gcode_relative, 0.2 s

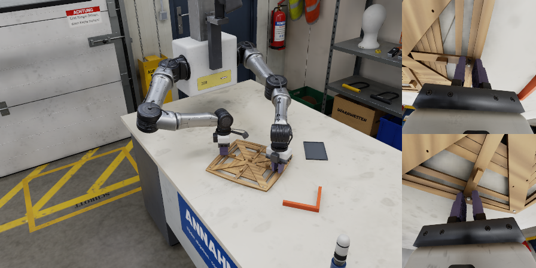R 417 -162 31, -1 -1 -100, 85 -52 0, 16. L 657 -41 29, 0 0 -100, 92 40 0, 17. Base. Camera 1524 -851 896, -77 40 -51, 49 87 -6

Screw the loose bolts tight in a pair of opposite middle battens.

T1 G91 G1 X-0.2 Y-0.2 Z-0.4 A0.0 B0.0 C0.0 S6.0
T2 G91 G1 X0.0 Y0.0 Z0.0 A0.0 B0.0 C0.0 S6.2
